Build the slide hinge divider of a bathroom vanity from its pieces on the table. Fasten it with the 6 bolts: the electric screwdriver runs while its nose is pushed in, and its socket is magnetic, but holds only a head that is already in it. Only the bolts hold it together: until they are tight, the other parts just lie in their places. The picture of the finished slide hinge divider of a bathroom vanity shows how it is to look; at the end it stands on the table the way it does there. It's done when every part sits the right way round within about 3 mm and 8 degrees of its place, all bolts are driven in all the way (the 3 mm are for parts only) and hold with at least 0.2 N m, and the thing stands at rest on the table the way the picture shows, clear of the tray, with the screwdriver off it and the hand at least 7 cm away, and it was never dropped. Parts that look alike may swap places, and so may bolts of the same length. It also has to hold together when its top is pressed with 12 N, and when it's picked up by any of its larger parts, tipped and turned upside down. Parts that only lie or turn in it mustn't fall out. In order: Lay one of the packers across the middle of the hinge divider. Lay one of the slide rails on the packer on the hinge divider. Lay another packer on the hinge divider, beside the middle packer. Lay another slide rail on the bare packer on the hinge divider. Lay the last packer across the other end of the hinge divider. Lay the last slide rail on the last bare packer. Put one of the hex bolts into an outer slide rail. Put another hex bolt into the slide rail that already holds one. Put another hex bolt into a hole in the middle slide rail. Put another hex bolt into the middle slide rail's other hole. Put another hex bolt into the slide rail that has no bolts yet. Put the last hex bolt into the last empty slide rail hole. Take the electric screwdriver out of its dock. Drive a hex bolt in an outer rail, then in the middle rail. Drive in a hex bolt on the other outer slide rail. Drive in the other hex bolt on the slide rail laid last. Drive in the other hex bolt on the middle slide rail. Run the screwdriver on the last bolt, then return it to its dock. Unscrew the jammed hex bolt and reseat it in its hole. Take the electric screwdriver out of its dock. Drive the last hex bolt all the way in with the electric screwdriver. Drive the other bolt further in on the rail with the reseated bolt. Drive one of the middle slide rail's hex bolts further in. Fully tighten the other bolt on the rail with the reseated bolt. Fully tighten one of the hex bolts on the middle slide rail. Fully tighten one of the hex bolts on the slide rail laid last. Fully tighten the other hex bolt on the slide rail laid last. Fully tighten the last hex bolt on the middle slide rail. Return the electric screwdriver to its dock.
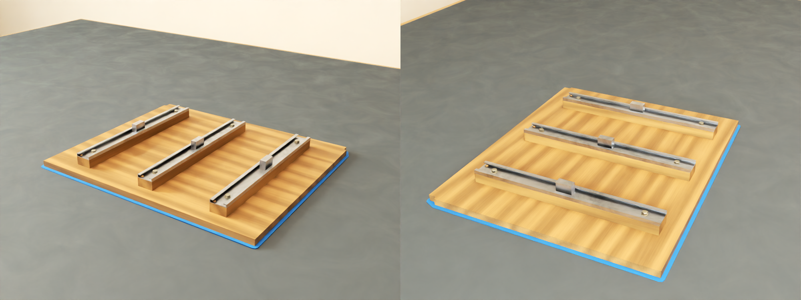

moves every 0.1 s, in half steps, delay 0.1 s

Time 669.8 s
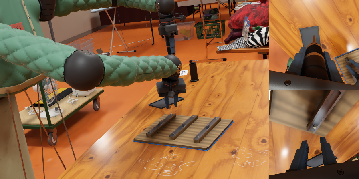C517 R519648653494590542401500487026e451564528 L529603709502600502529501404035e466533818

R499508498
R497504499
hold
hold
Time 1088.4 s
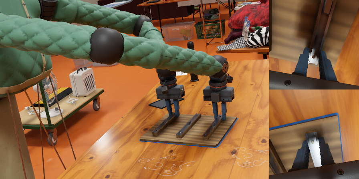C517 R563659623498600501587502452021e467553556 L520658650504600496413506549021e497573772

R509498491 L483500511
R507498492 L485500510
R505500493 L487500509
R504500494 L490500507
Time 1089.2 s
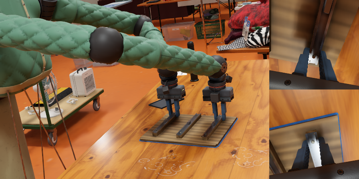C517 R563659623500600500587500451021e467553555 L520659650501600497413502549021e497573770

R496498500 L500500500
hold
L500498500
hold
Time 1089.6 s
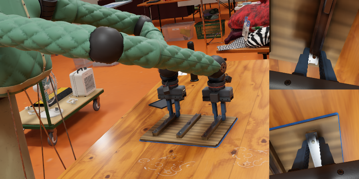C517 R563659623500600499587499451021e467553555 L521659650501600498413502550021e498573770

hold
hold
hold
hold
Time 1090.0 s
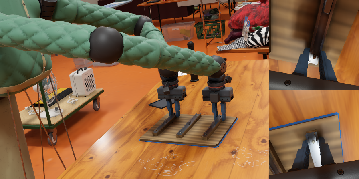C517 R563659623500600499587499451021e467553555 L521659650501600498413501550021e498573770

hold
hold
hold
hold
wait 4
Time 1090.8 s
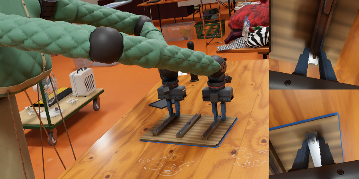C517 R563659623500600499587499451021e467553555 L521659650501600498413501550021e498573770

hold
hold
hold
hold
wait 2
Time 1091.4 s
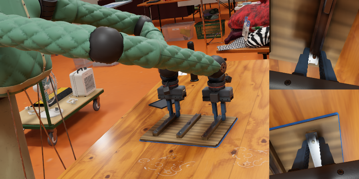C517 R563659623500600499587499451021e467553555 L521659650501600498413501550021e498573770

hold
hold
hold
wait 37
L498496501500500500515
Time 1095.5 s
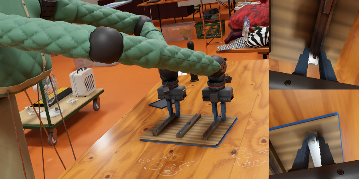C517 R563659623500600500587499451021e467553555 L521659650501600498413501550021e498573770

L498498501500500500512
hold
L497494499
L497490499
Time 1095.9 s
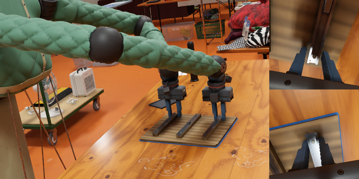C517 R563659623500600500587499451021e467553555 L521659650501600498413501550033e498573770

L497486499e505492493
L497484499
L497484499
L497486499
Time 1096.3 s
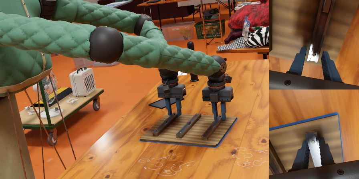C517 R563659623500600500587499451021e467552555 L521657650501600498413501550033e498571770

L499486498
L498488496
hold
L497496499
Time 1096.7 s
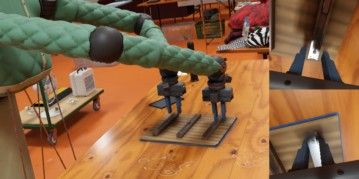C517 R563659623500600500587499451021e467552555 L521655650501600498413501550033e498570770

L497498499502502499483
hold
L497496499500500500500
hold
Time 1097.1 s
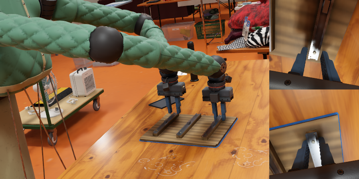C517 R563659623500600500587499451021e467552555 L521655650501600499414501550018e498570770

hold
hold
hold
hold
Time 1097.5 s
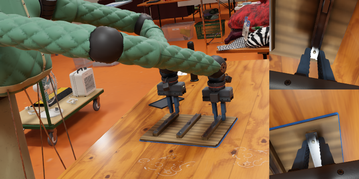C517 R563659623500600500587499451021e467552555 L521655650501600498413501550016e498570770

hold
hold
hold
hold
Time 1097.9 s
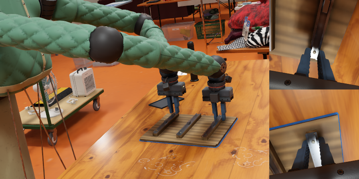C517 R563659623500600500587499451021e467552555 L521655650501600498413501550016e498570770

hold
hold
hold
hold
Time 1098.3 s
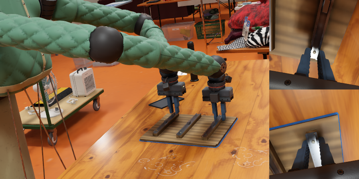C517 R563659623500600500587499451021e467552555 L521655650501600498413501550016e498570770

hold
hold
hold
hold
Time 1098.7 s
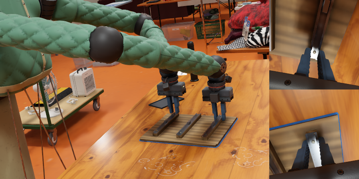C517 R563659623500600500587499451021e467552555 L521655650501600498413501550016e498570770

hold
hold
hold
hold
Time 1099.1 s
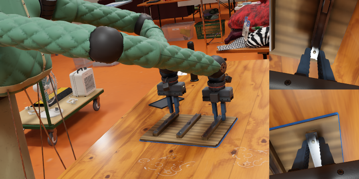C517 R563659623500600500587499451021e467552555 L521655650501600498413501550016e498570770

hold
hold
hold
hold
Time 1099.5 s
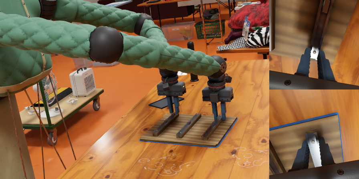C517 R563659623500600500587499451021e467552555 L521655650501600498413501550016e498570770

hold
hold
hold
hold
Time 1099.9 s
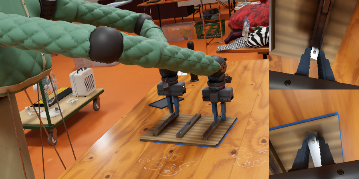C517 R563659623500600500587499451021e467552555 L521655650501600498413501550016e498570770

hold
hold
hold
hold
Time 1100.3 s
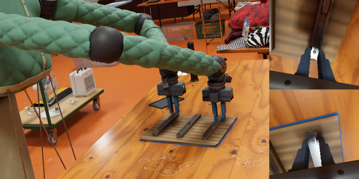C517 R563659623500600500587499451021e467552555 L521655650501600498413501550016e498570770

hold
hold
hold
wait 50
L497498499500506500500
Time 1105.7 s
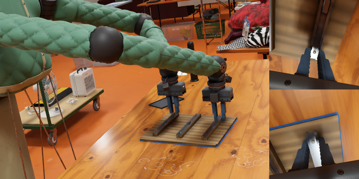C517 R563659623500600500587499451021e467552555 L521655650501600498413501550016e498570770

L497498499500518500500
L496496497500528500500
L496496497500532500500
L496496500499532498500
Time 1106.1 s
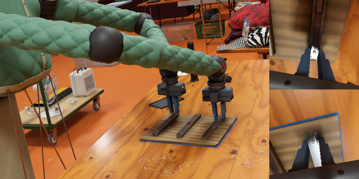C517 R563659623500600500587499451021e467552555 L521655650500600498422501563016e499570770

L498498501499530498500
L497498499500524500500
hold
hold
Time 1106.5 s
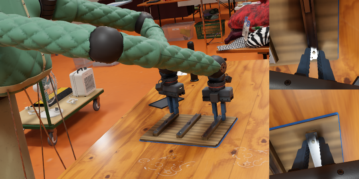C517 R563659623500600500587499451021e467552555 L521655650500600498436501577016e499569770

L498496501502500499484
hold
hold
hold
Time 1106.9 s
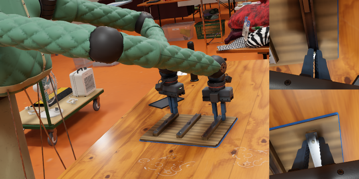C517 R563659623500600500587499451021e467552555 L521655650500600499436501577004e499568770

hold
hold
hold
hold
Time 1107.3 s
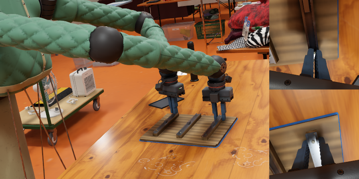C517 R563659623500600500587499451021e467552555 L521655650500600499436501577004e499568770

hold
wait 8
L497498499500492500500
L499496498500482500500
L499498498500478500500
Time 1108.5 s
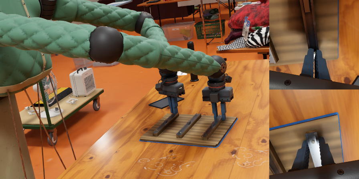C517 R563659623500600500587499451021e467552555 L521655650500600499433501574004e499569770

L497498499500476500500
L497498499500476500500
L497498499500476500500
L497498499500478500500
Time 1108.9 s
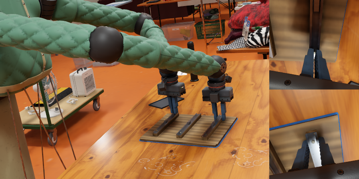C517 R563659623500600500587499451021e467552555 L521655650500600498421501561004e498570770

L497498499500476500500
L497498499500476500500e504504494
L497498499500478500500
L497498499500478500500
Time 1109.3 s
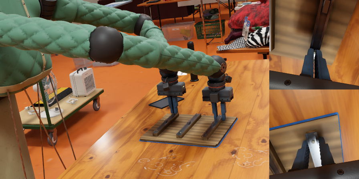C517 R563659623500600500587499451021e467553555 L521655650501600498411501546004e498571770

L497498499500478500500
L497498499500486500500
hold
hold
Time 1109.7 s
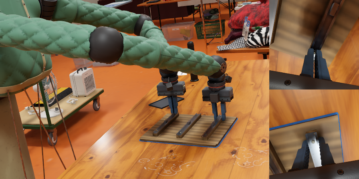C517 R563659623500600500587499451021e467553555 L521655650501600498406501535004e498572770

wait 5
L497498499499498498514
L497498499501498497511
L497498499502500499500
hold
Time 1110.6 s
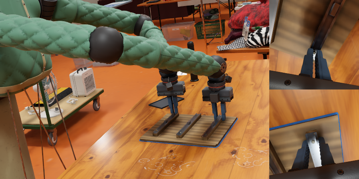C517 R563659623500600500587499451021e467553555 L520655650502600498406502534015e498572770

hold
hold
hold
hold
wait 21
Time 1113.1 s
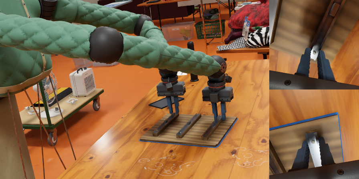C517 R563659623500600500587499451021e467553555 L520655650501600499406502534015e498572770

hold
hold
hold
hold
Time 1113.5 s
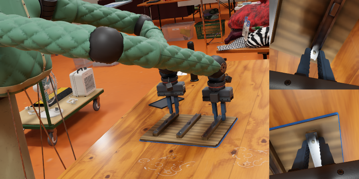C517 R563659623500600500587499451021e467553555 L520655650501600499406502534015e498572770

hold
hold
hold
hold
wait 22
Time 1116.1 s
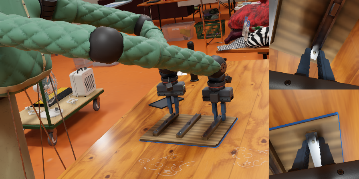C517 R563659623500600500587499451021e467553555 L520655650501600499406502534015e498572770

hold
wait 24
L497496499500488500500
L497496499500454500500
L497496499500422500500
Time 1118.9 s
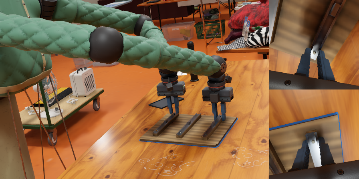C517 R563659623500600500587499451021e467553555 L520655650501600499404502527015e497573770

L497498499500408500500
L499498498500406500500e490524494
L497498499500408500500
L497496499499406498500
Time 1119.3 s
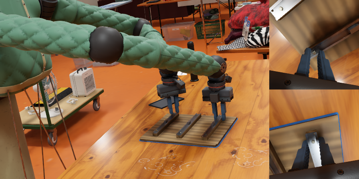C517 R563659623500600500587499451021e467552555 L520655650502600499405502469015e495577770

L496498497500404500500
L496498497500404500500e491528491
L497498499502408499500
L497496499502408499500
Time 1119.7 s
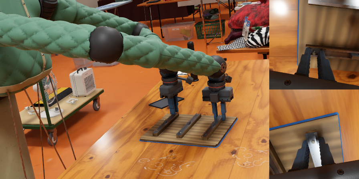C517 R563659623500600500587499451021e467552555 L520655649502600500448502415015e492582771

L497496499500406500500
L497498499500418500500
L498498501500450500500
hold
